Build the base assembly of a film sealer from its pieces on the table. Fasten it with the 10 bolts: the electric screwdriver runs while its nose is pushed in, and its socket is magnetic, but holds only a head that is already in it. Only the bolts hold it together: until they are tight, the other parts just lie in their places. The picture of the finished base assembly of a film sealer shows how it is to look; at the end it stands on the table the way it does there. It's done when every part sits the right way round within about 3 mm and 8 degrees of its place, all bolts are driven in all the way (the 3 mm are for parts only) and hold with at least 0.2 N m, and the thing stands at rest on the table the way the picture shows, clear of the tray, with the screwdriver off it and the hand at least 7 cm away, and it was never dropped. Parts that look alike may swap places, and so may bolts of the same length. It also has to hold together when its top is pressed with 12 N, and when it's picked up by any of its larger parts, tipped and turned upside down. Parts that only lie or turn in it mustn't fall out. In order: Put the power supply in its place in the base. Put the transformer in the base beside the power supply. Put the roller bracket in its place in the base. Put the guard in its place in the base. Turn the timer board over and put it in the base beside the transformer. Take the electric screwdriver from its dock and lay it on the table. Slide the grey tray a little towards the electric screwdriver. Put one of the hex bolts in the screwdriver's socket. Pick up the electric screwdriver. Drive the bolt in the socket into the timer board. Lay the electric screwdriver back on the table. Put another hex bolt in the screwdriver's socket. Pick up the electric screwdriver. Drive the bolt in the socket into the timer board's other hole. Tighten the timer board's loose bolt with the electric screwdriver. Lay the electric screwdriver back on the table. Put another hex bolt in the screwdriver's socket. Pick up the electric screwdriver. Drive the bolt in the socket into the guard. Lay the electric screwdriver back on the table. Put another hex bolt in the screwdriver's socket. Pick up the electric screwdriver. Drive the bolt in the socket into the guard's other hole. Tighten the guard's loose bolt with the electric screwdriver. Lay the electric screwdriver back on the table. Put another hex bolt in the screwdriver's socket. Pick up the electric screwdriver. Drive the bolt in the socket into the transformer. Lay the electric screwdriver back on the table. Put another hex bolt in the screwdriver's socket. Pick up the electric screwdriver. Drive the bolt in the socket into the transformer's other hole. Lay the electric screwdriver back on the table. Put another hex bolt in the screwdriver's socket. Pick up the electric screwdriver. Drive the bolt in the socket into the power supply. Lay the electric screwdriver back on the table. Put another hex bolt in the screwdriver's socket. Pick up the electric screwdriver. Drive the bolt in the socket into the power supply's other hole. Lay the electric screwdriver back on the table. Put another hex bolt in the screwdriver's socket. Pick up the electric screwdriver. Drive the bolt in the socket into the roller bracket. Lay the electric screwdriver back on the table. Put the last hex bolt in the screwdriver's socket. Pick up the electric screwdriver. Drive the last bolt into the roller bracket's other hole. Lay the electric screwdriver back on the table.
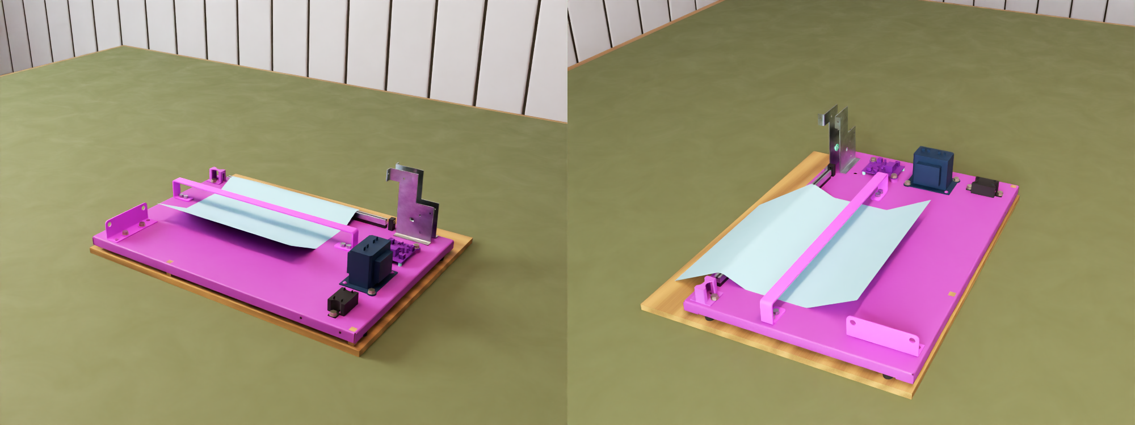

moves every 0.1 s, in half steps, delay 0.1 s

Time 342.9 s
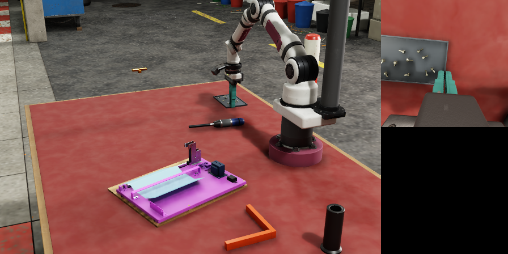C523 R540672717500600500534500406003

R502500470
R503500468
R501498467
R503498468
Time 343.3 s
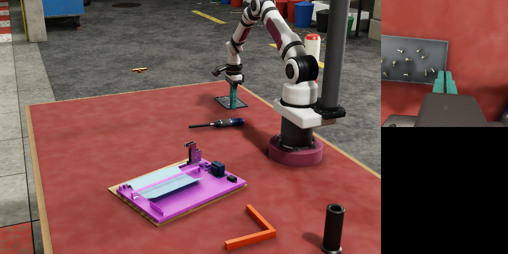C523 R540672712500600501533501406003

R504498470
R503500474
R502500478
R502500480
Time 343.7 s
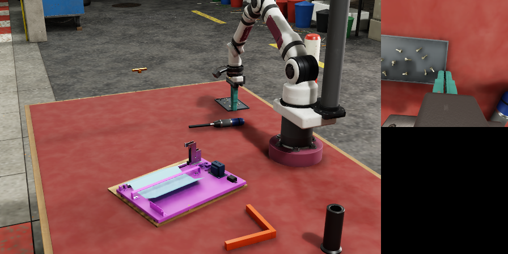C523 R541672708500600501534501406003

R500500480
R501500486
R502500492
hold
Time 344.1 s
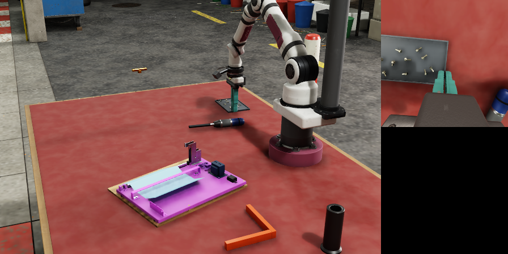C523 R541672705500600500534500406003

hold
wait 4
R501500496498500500515
R501500496498500500507
hold
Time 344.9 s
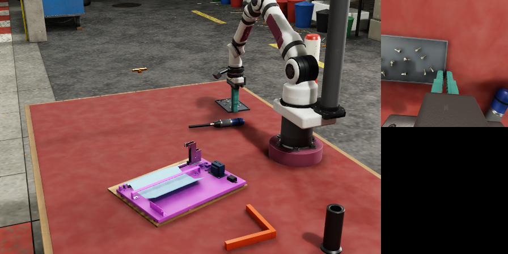C523 R541672704500600499534499406018

hold
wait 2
R500498500
R500494502
R500488500500500500510
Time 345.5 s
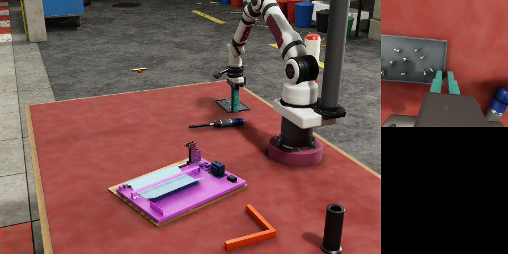C523 R541672704500600499534499406010

R502478498
R502468498500500500514
R500460500
R500460498
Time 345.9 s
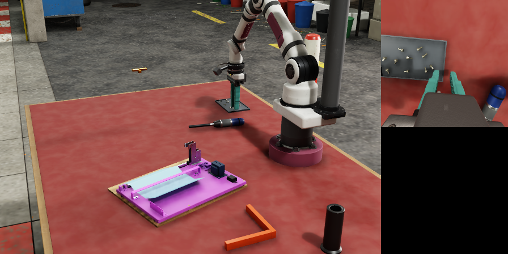C523 R541666704500600500534500406024

R500470500
R500482502
hold
R500498500
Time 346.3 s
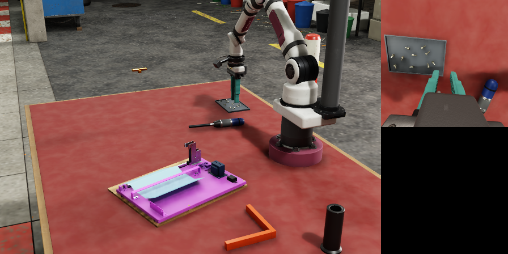C523 R541661704500600499534499406024

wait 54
R500500502500498500500
R501500504500494500500
R500502508500486500500
R501504515500476500500
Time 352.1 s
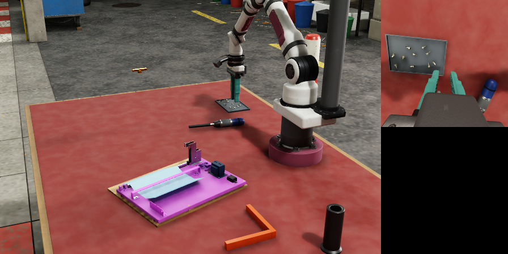C523 R541661705500600499537499407024

R501506523500466500500
R499506533500458500500
R501508537500450500503
R500508539500446500500
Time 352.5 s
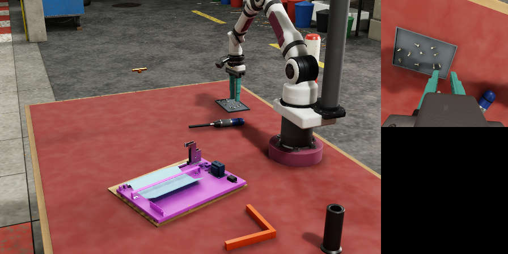C523 R541662710501600499560499420024

R502506539502444500495
R504504542502444502500
R504504542500444502488
R502504541500444500500
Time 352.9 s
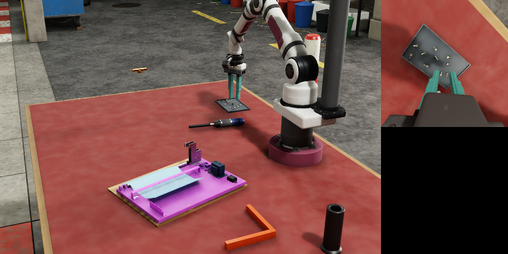C523 R542663720500600499590499455015

R502504539502444500496
R502506539502446500500
R501508537502450500500
R500512531502456500500
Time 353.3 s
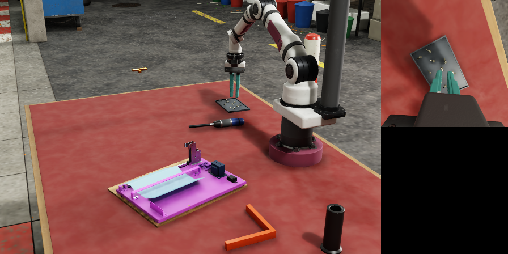C523 R542664728501600499600499494011

R501514525500464500500
R502514519500474500500
R502514511502484500503
R501512504
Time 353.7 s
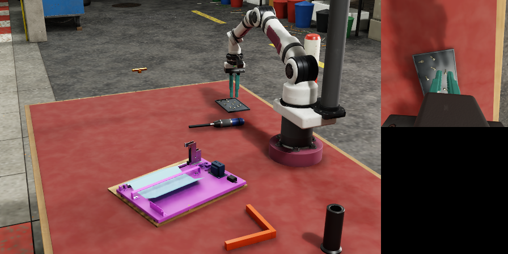C523 R543667731501600499599499513011

R502508502
R500504502500500500496
R500500500
hold
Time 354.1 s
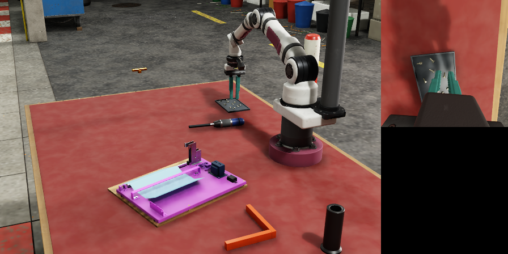C523 R543668732501600500599499515010

hold
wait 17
R500502500
R500506500
R500510500
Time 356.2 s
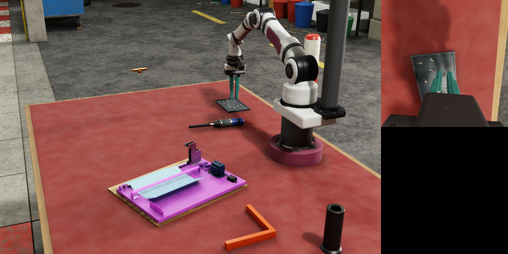C523 R543669732501600500599499515010

R500514502
R500514502
R502512500
R502508500
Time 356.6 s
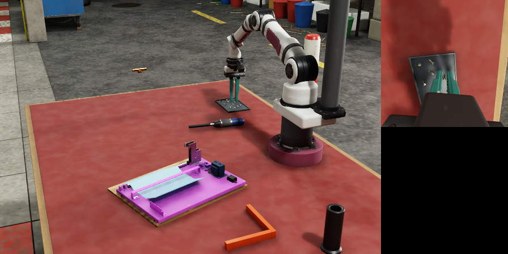C523 R543671732501600500599499515010

R500506500
hold
hold
hold
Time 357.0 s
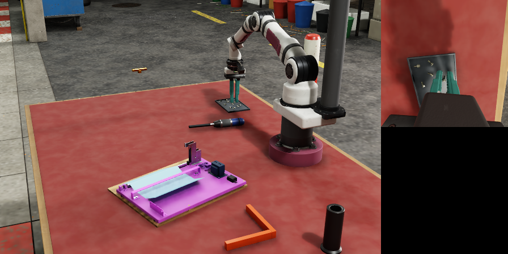C523 R543672732501600500599499515009

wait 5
R500500500500500500497
hold
hold
R500500500500500500497
hold
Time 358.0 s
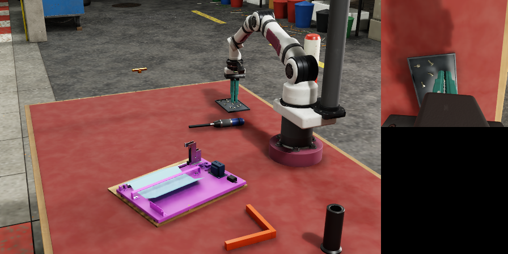C523 R543672732501600500599499515002

hold
R500500500500500500507
hold
hold
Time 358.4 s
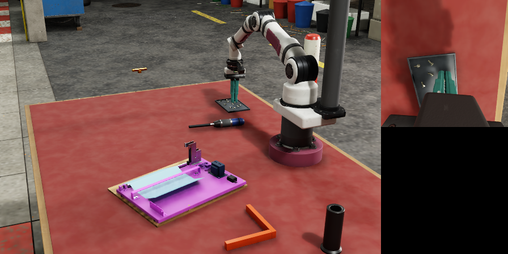C523 R543672732501600500599499515002

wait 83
R500500500500500500492
R500496500
R498490498
R491480492502494500500
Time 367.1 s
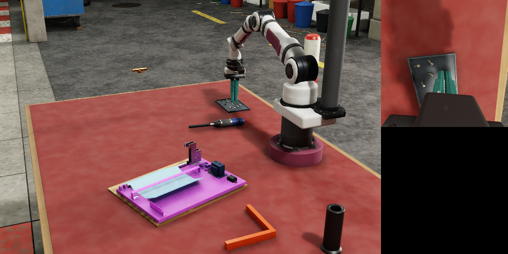C523 R543672732501600500599499515002

R481470484502488502500
R471466472502480502500
R461464459502472502500
R450466445504462503500
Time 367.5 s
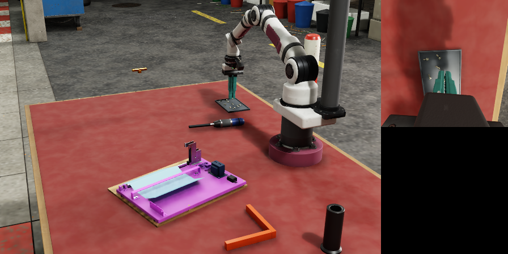C523 R537665726499600503596500529002

R440468435505456505500
R435474427505452505500
R434480423503450505500
R435484421503450505500
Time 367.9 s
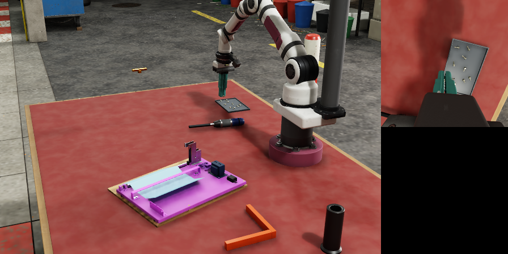C523 R526659714495600506583501555002

R437486422505450505500
R439490420505448507500
R439492418505448507500
R442496416505446505500
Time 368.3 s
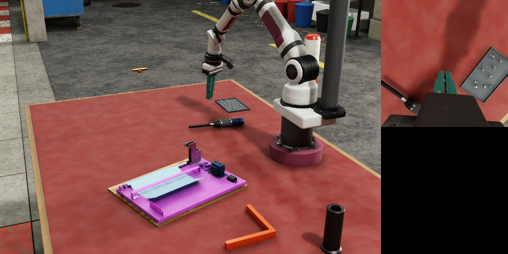C523 R513657697489599508558500582002

R442502415505446505500
R442506413505446507500
R442508413505446507500
R446514413505446505500
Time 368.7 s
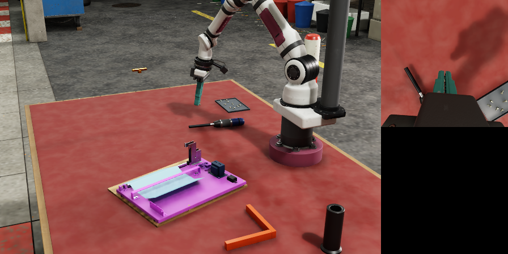C523 R501657679482598508522496597002

R452520417505448505500
R462526425505454507500
R474530437503464507500
R485532454501474504500
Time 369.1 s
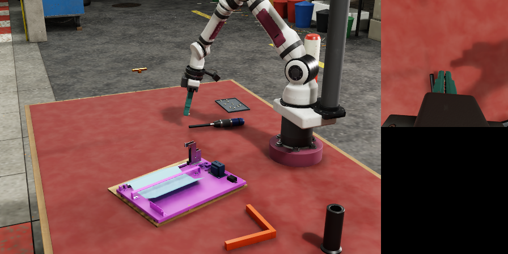C523 R492662663477597505488492599002

R492532470502482502500
R497528485500490500500
R501522496500496500500
R504514501
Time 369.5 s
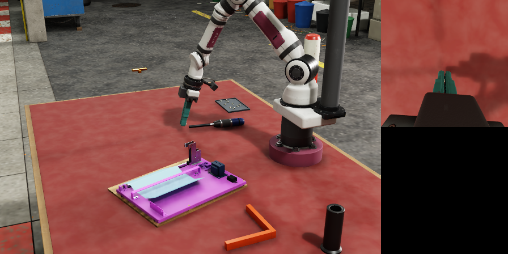C523 R490668657476597503477491597002

R504508501
R504506501
hold
R500500500
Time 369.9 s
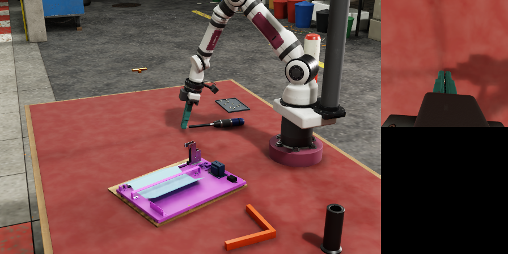C523 R491670658475597504477490597002

hold
hold
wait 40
R502500500
hold
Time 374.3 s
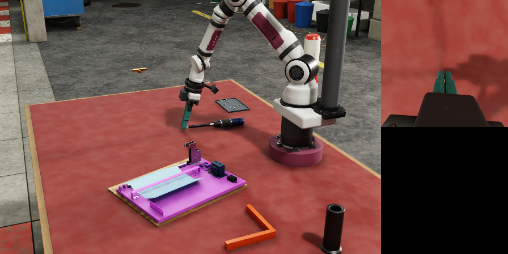C523 R491670658475597504477490597002

R504500501
hold
R502500502
hold
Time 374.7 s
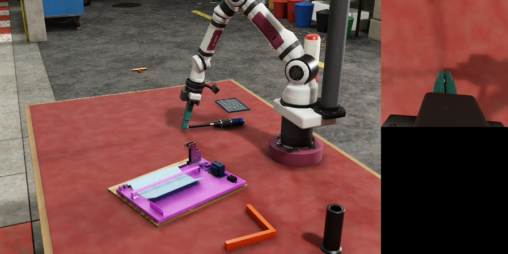C523 R492670658475597504477490597002

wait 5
R500498498
hold
hold
hold
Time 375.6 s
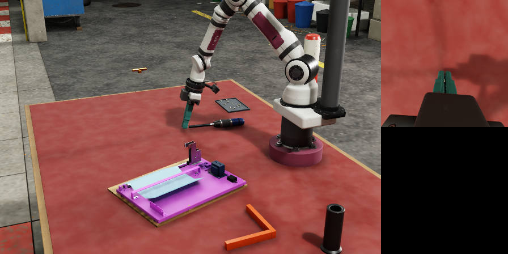C523 R492670658475597504477490597002

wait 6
R502500502
hold
R500500500
hold
hold
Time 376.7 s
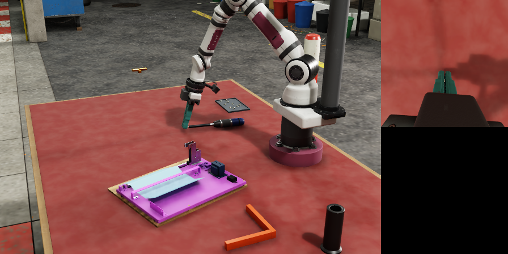C523 R492670658475597504477490597002

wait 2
R502500500
R504500501
R504500501
R504500501
R504500501
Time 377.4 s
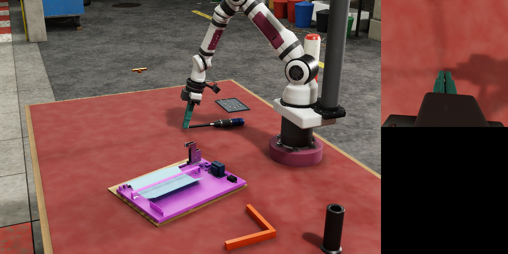C523 R493670658475597504477490597002

hold
R504502501492500498500
R504502501480500496500
R502500502473500494500
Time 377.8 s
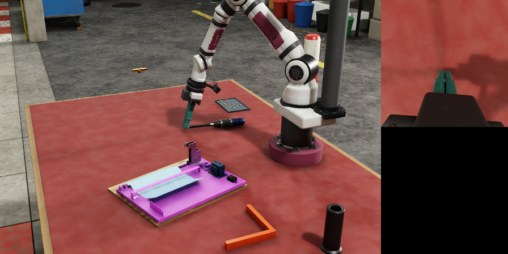C523 R493670658476597500477494597002

R502498502469500492500
R502498500469500492500
R504500501471500494500
R504500501471500494500
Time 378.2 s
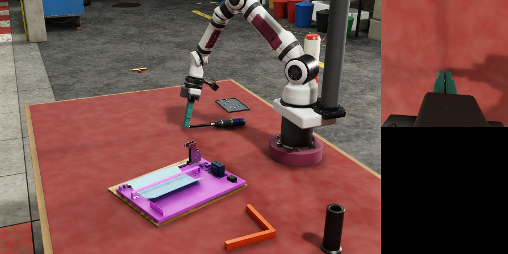C523 R493670658481596478477517596002

R502502500469500494500
R502502500469500494500
R504500501469500494500
R504500499471500494500
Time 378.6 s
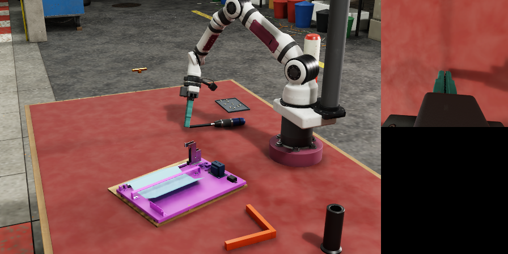C523 R494670658486589457478539589002

R504502501471500494500
R504502501469500494500
R504500501469500492500
R504500501471500492500
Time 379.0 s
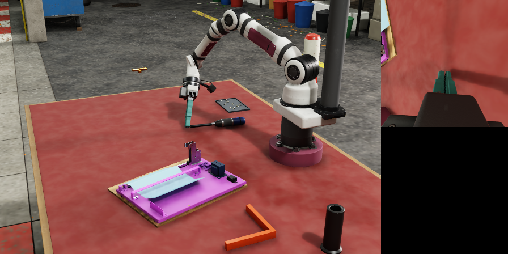C523 R495669658490578438480560578002

R502500500471500494500
R502500498469502494500
R502502498469502494500
R502502500475500495500
